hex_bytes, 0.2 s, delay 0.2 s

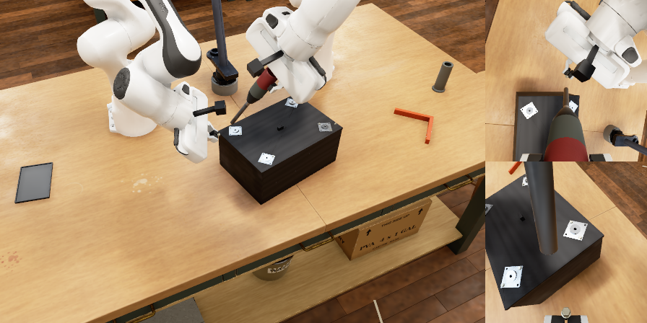R -75 764 854, 68 71 18, 3 22 -98, 2. L 56 569 824, -48 86 16, -58 -44 68, 36. Camera 998, 0 71 70, 100 0 0

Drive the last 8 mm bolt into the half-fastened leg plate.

7FF8027FE7FF800801F6580D80783B7F88057EDFF0
